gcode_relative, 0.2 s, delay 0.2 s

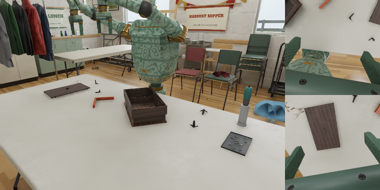R 478 -360 434, 0 0 -100, 5 100 0, 110. L 438 -97 449, -1 -2 -100, -6 -100 2, 110. Base. Camera 1269 940 515, -70 -61 -36, -65 76 -1

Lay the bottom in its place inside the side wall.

T2 G91 G1 X31.5 Y61.5 Z-29.5 A-0.7 B0.0 C0.4 S110.0
